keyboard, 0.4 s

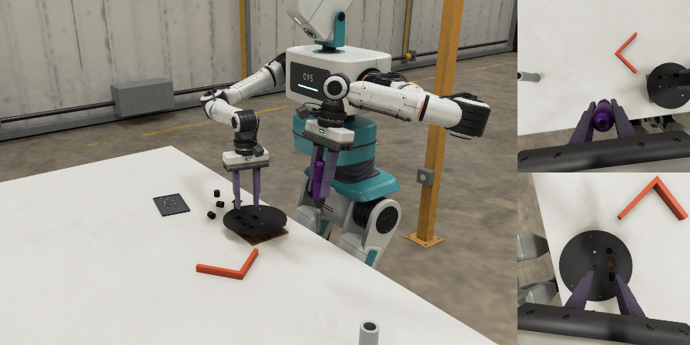R -46 660 1377, 0 100 0, -95 0 -32, 47. L 142 516 1146, -15 98 -9, -56 -1 83, 33. Base. Camera 751, -1 38 93, 100 2 0

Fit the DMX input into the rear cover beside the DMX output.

R> a18 r5 w82 e23 L> x10
